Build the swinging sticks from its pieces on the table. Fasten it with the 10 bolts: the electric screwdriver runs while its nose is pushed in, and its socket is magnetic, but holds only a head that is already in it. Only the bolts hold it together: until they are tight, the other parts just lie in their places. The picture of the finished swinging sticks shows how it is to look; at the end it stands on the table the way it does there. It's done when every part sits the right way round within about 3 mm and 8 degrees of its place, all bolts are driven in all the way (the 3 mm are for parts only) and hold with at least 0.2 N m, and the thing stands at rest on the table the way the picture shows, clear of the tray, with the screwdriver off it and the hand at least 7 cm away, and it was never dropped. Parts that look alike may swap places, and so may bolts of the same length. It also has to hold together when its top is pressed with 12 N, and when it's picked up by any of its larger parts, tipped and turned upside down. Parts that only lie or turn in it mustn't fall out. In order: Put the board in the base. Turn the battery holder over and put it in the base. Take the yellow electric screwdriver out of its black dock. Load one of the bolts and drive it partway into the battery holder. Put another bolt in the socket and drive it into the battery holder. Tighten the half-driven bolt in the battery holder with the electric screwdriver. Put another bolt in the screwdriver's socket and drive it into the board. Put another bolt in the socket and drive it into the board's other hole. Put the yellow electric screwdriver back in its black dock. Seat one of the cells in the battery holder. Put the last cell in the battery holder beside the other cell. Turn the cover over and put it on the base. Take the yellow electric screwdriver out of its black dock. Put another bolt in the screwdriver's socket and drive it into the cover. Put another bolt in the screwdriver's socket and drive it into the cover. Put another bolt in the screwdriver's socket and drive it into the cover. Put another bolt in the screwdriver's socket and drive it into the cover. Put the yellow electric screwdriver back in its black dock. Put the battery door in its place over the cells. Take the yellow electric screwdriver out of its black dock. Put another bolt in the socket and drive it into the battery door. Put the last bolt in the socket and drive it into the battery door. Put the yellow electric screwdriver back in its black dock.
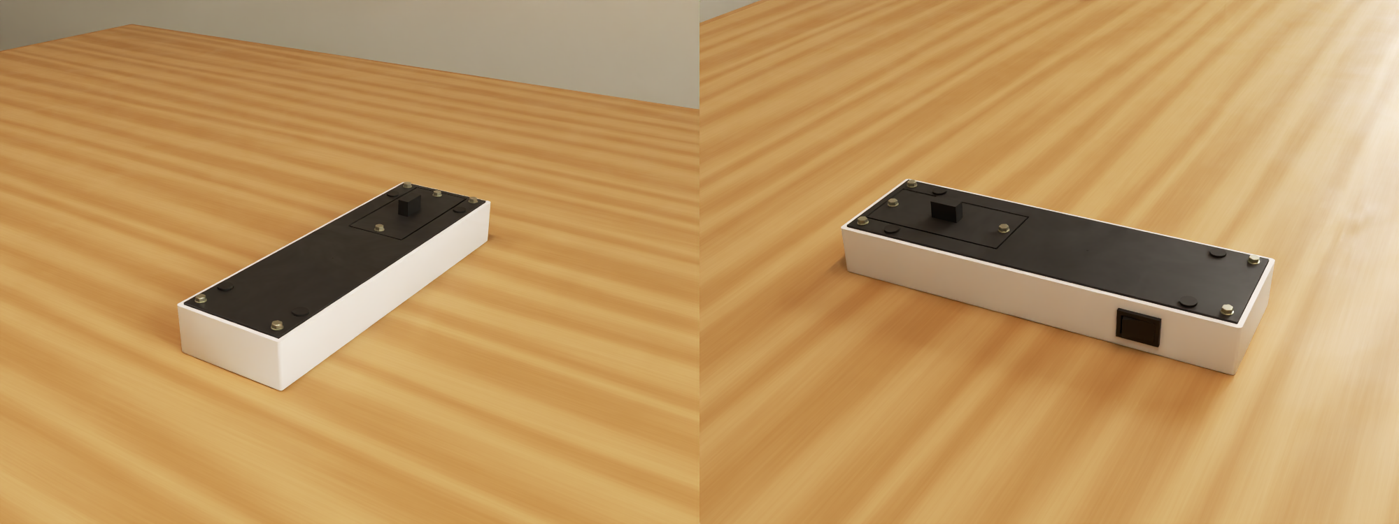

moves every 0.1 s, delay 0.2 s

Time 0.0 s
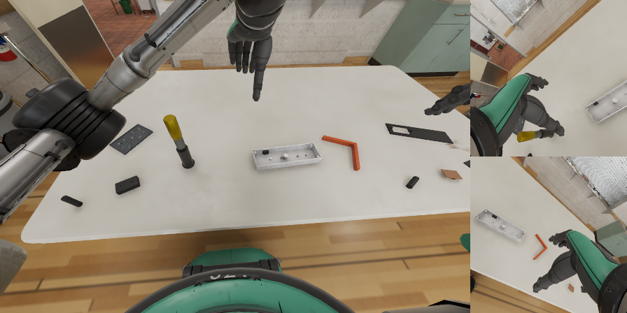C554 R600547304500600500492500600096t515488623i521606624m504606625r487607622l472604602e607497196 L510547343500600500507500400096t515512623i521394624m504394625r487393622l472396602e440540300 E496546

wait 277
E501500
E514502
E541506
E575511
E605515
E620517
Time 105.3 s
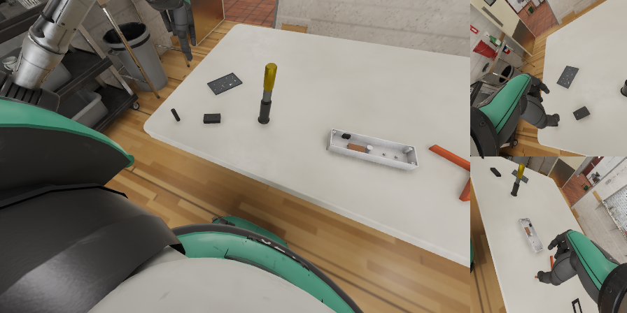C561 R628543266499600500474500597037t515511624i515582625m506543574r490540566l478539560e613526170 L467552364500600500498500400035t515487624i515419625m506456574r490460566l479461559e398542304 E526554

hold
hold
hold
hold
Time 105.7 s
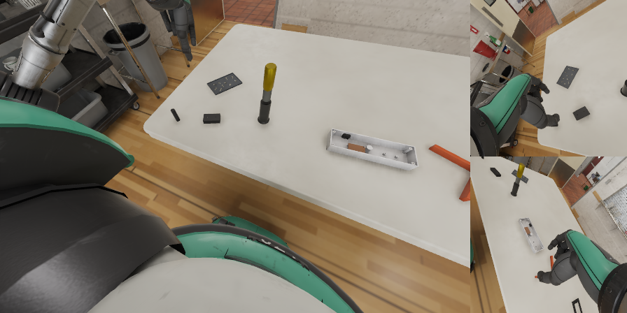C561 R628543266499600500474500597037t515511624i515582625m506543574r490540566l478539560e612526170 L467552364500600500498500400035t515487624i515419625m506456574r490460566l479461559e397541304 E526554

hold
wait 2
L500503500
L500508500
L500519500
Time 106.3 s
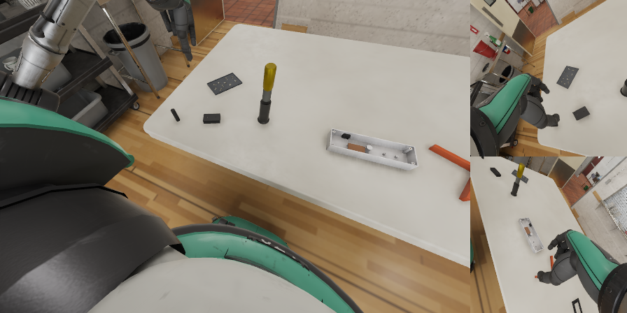C561 R628543266499600500474500597037t515511624i515582625m506543574r490540566l478539560e612526170 L467552364500600500498500400035t515487624i515419625m506456574r490460566l479461559e397541304 E526554

L500530500
L500541500
L501548500
L501552500
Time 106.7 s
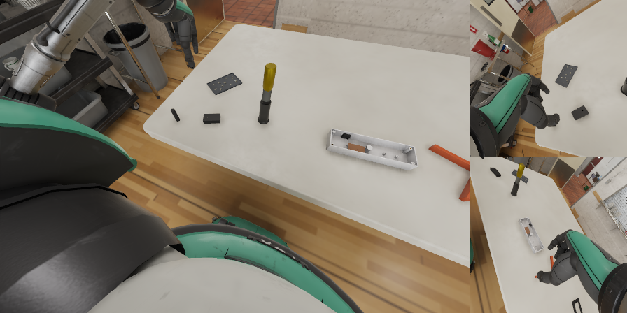C561 R628544266499600500474500597037t515511624i515582625m506543574r490540566l478539560e612526170 L467559364500600500498500400035t515487624i515419625m506456574r490460566l479461559e395542302 E526554

L500553500
L500553500
L500553499
L501551499
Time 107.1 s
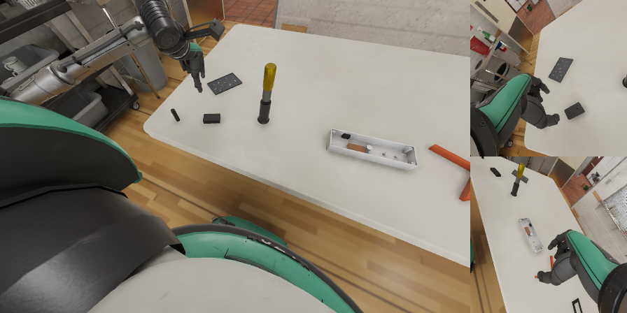C561 R628544266499600500474500597037t515511624i515582625m506543574r490540566l478539560e612526170 L467579364500600500498500400035t515487624i515419625m506456574r490460566l479461559e392543298 E526554

L500546500
L501537500
L500526500
L500514499
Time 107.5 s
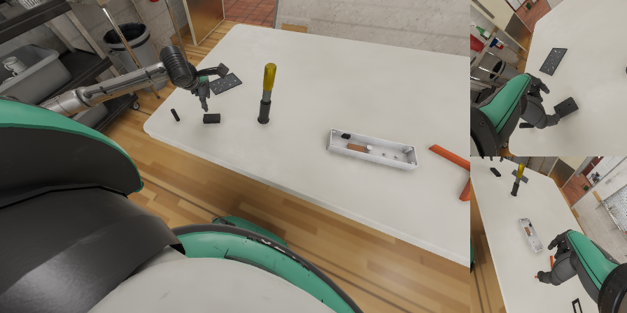C561 R628544266499600500474500597037t515511624i515582625m506543574r490540566l478539560e612526170 L467600364500600500498500400035t515487624i515419625m506456574r490460566l479461559e392548296 E526554

L500505500
hold
hold
hold
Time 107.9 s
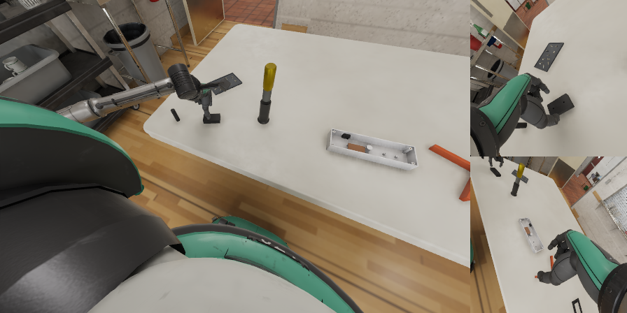C561 R628543266499600500474500597037t515511624i515582625m506543574r490540566l478539560e612526170 L467607364500600500498500400035t515487624i515419625m506456574r490460566l479461559e393551295 E526554

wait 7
L500501500
L500503500
L500507500
L499511500
L499515499
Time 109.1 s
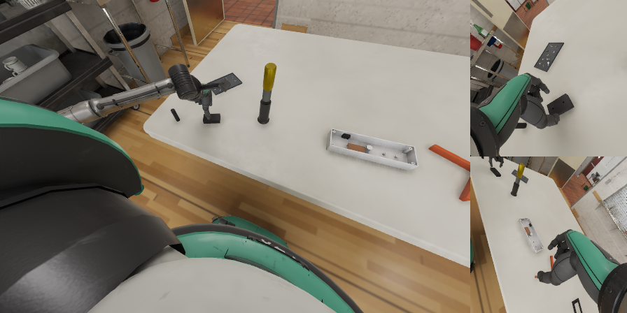C561 R628544266499600500474500597037t515511624i515582625m506543574r490540566l478539560e612526170 L467608364500600500498500400035t515487624i515419625m506456574r490460566l479461559e393552295 E526554

L500518499
L500518500e502505500
L499514500
L500509500
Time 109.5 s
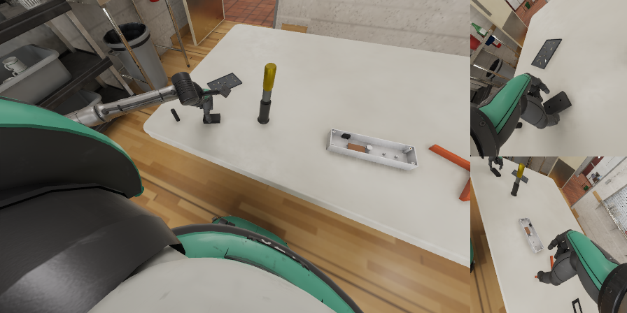C561 R628544266499600500474500597037t515511624i515582625m506543574r490540566l478539560e612526170 L467613364500600500498500400035t515487624i515419625m506456574r490460566l479461559e394554294 E526554

L500505500
L500503500
hold
hold
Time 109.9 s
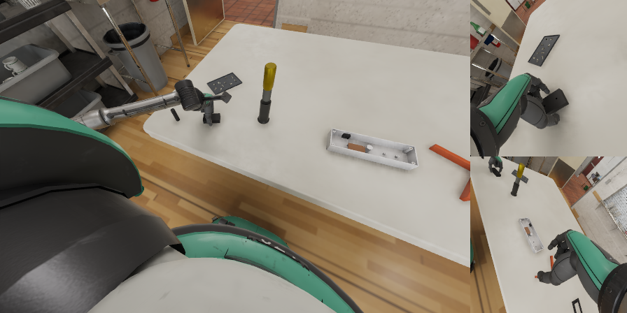C561 R628543266499600500474500597037t515511624i515582625m506543574r490540566l478539560e612526170 L467618364500600500498500400035t515487624i515419625m506456574r490460566l479461559e394555294 E526554

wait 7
Lt500495500i500504500
Lt500490500i500510500
Lt500488500i500512500
Lt500489500i500511500
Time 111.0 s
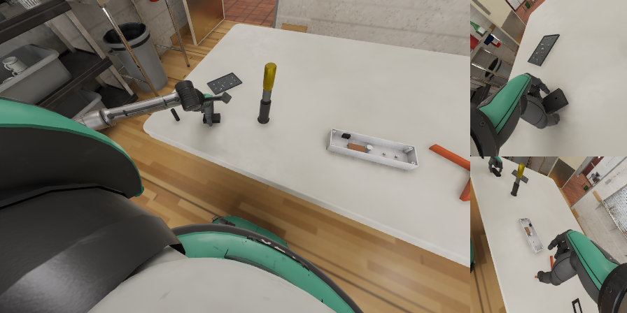C561 R628543266499600500474500597037t515511624i515582625m506543574r490540566l478539560e612526170 L467618364500600500498500400033t515486624i515420625m506456574r490460566l479461559e394555294 E526554

Lt500499500i500502500m500500499
Lm500500498r500499498l500500499
Lm500500497l500500498
Lt500496499i500505499r500500498
Lm500500498r500500498
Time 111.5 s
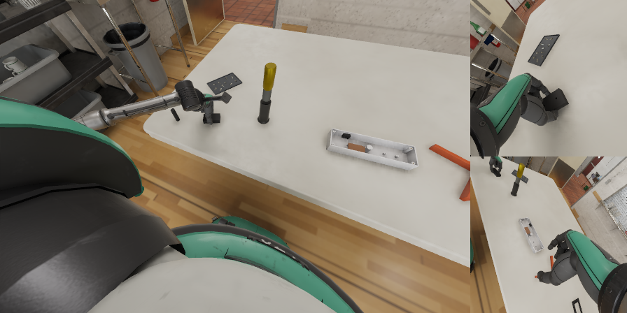C561 R628543266499600500474500597037t515511624i515582625m506543574r490540566l478539560e612526171 L467618364500600500498500400021t515479625i515428626m506456574r490460566l479461559e394555294 E526554

Ll501500499
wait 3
Lt501492499i501508499
Lt501485497i502514497m500500498r500499499l500499499
Lt502478494i503520494m500500497r500500497l500500498
Li503520494m500500497r500500497l500500498
Lt502479495m500500497r500500497l500499498
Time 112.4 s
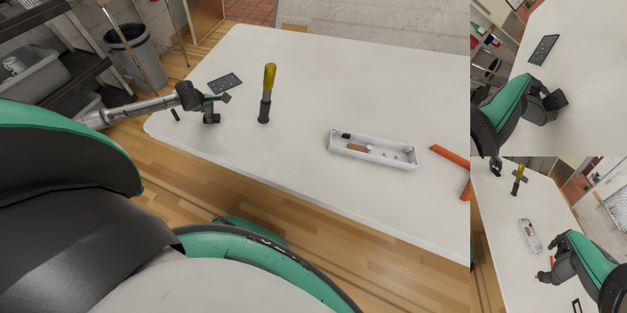C561 R628543266499600500474500597037t515511624i515582625m506543574r490540566l478539560e612526170 L467618364500600500498500400020t515478624i515430625m506456569r490459562l479460556e394555294 E526554

Lm500500497r500499497l501499498
Lm500500497l500499498
Lm500500497r499499498l500499498
Lm500499498r499499498
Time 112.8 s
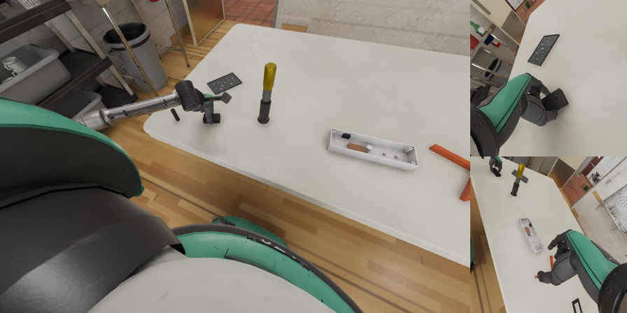C561 R628543266499600500474500597037t515511624i515582625m506543574r490540566l478539560e612526170 L467618364500600500498500400019t515477624i515430625m506456566r490459559l479459554e394555294 E526554

Ll500499499
Lr500499499
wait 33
L500499500
L500496500
L500490500t503479495
L500482499
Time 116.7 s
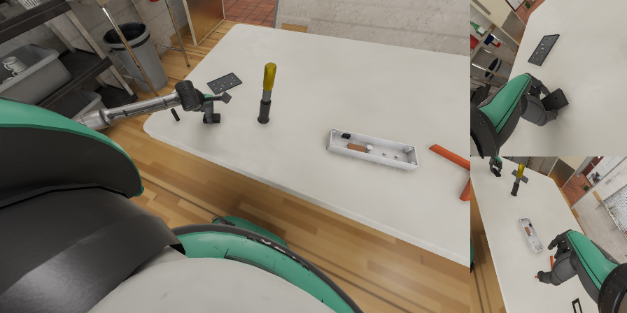C561 R628543266499600500474500597037t515511624i515582625m506543574r490540566l478539560e612526170 L467618364500600500498500400019t515477624i515430625m506455563r490457556l478458551e394555294 E526554

L501475499
L502469500500500499500
L505466502499501497500
L511463503498503494500
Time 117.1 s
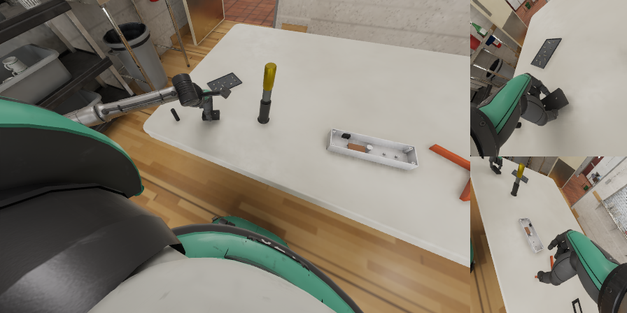C561 R628543266499600500474500597037t515511624i515582625m506543574r490540566l478539560e612526170 L467612364500600500498500400019t516477624i515430625m506455563r490457556l478458551e393552295 E526554

L517461504498504492500
L522459504498505490500t501480494
L525458504497506489500
L525457503497507488500
